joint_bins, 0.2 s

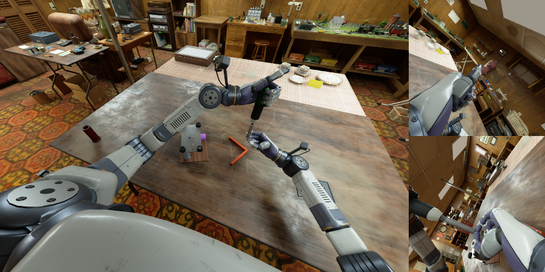R joints 28 24 -41 78 139 -45 -1, 545 11 185, -35 91 20, 93 37 -7, 0, tips 18 41 106, 19 55 108, 6 45 62, -10 43 56, -22 42 51. L joints 44 25 -37 108 81 -38 64, 531 -60 411, -26 -96 -3, -96 26 -4, 0, tips 65 -95 79, 22 -35 62, 5 -32 64, -11 -30 63, -28 -41 73. Torso joints 701. Base. Head 22 49. Camera 122 29 649, 60 24 -76, 37 -93 0

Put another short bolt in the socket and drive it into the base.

128 128 128 127 128 127 127 0 127 122 131 126 136 134 128 128 128 128 128 128 128 128 128 128 128 128 128 128 128 128 0 128 128 128 128 128 128 128 128 128 128 128 128 128 128 128 128 128 128 128 128 128
